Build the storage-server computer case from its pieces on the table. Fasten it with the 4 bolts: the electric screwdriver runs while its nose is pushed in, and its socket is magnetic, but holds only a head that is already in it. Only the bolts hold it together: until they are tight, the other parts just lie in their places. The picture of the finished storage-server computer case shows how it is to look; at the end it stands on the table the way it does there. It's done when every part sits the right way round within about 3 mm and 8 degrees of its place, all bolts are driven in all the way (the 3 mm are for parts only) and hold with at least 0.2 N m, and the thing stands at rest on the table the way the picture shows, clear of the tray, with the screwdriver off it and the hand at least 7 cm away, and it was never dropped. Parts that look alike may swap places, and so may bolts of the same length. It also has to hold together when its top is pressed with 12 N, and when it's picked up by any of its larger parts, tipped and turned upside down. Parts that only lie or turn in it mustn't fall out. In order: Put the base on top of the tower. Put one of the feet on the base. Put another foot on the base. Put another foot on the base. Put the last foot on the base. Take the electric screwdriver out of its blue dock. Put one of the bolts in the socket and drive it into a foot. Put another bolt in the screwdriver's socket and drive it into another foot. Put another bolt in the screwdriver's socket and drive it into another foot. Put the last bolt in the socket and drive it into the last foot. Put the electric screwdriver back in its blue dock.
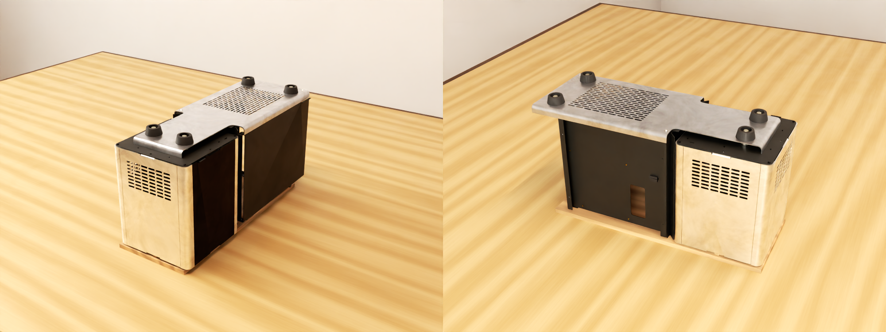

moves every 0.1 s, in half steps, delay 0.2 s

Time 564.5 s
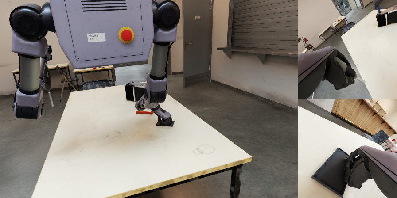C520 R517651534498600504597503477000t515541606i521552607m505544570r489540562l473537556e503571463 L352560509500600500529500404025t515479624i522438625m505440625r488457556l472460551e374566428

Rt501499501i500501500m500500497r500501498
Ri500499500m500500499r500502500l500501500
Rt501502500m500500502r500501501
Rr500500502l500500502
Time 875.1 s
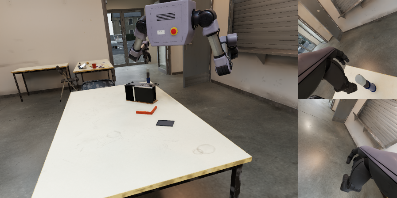C520 R667574653501600501547499588020t515522609i523570609m505544574r489540566l473537559e623569572 L491578776500600503453502412070t515496624i524411625m505411625r489460566l473462559e465548677

hold
hold
hold
hold
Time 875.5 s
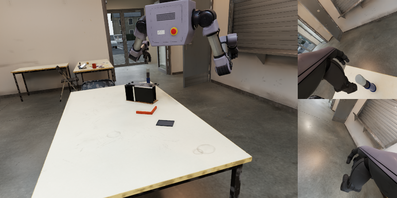C520 R667574653501600501547499588020t515522609i523570609m505544574r489540566l473537559e623569572 L491578776500600503453502412070t515496624i524411625m505411625r489460566l473462559e465548677

hold
hold
hold
hold
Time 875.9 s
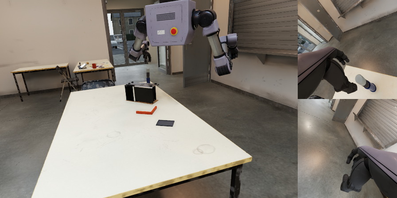C520 R667574653501600501547499588020t515522609i523570609m505544574r489540566l473537559e623569572 L491578776500600503453502412070t515496624i524411625m505411625r489460566l473462559e465548677

done
